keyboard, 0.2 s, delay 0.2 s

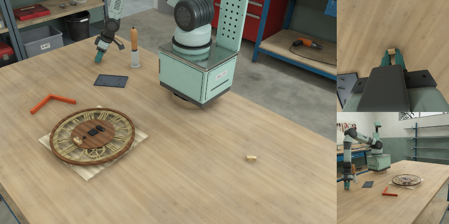R -355 770 1437, -43 90 4, 9 0 100, 16. Camera 791, 1 62 79, 100 -2 0

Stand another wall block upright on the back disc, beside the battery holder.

> a1 r3 w1 q5 l6 x16
